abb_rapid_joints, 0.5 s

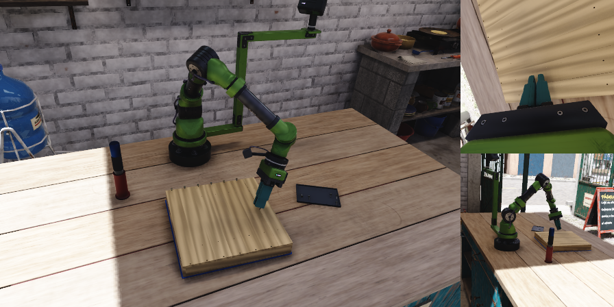R joints 10 38 45 102 -82 78 -37, 437 85 86, 21 -40 -89, -94 16 -29, 6. Camera 1088 -319 751, -76 35 -55, 39 92 5
MoveAbsJ [10.4,38.3,45.2,102.4,-82.3,78.1,-36.5], vmax, fine, tool0;
g_MoveTo 6.1;

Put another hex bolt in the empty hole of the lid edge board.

MoveAbsJ [30.2,40.7,47.3,95.6,-68.4,69.0,-30.4], vmax, fine, tool0;
g_MoveTo 0.0;
